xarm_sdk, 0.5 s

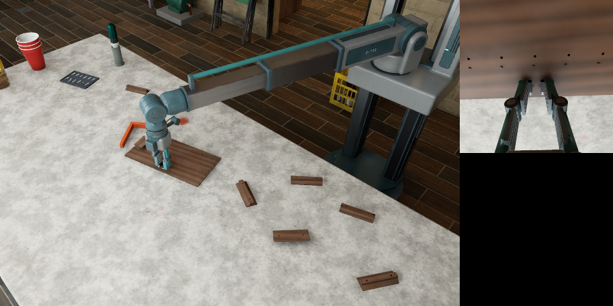R 958 -339 24, 0 0 -100, -25 97 0, 23. Base. Camera 1471 478 936, -53 -51 -68, -69 72 0
arm.set_servo_cartesian([958.2, -339.0, 23.9, 179.8, -0.1, -165.4])
arm.set_gripper_position(204)
base.move(0.0, 0.0, 0.0)

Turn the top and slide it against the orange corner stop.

arm.set_servo_cartesian([921.4, -367.8, 24.2, 180.0, -0.3, -145.2])
arm.set_gripper_position(0)
